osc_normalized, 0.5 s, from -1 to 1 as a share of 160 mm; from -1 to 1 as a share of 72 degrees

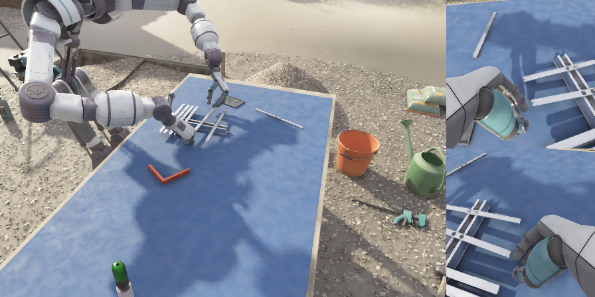R 660 -213 51, -33 46 -83, 93 -1 -37, 12, tips 21 42 153, 33 74 155, 9 74 154. L 680 156 52, -34 -45 -83, -93 1 38, 12, tips 21 -42 153, 33 -74 155, 9 -75 154. Base. Camera 1231 -1429 968, -24 77 -59, 95 30 2

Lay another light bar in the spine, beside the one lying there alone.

[-0.019, 0.043, -0.043, 0.000, 0.001, -0.051, 0.79, 0.000, 0.000, 0.000, 0.000, 0.000, 0.000, 0.000, 0.000, 0.000, 0.023, -0.042, -0.043, -0.001, 0.002, -0.050, 0.79, 0.000, 0.000, 0.000, 0.000, 0.000, 0.000, 0.000, 0.000, 0.000, 0.000, 0.000, 0.000]
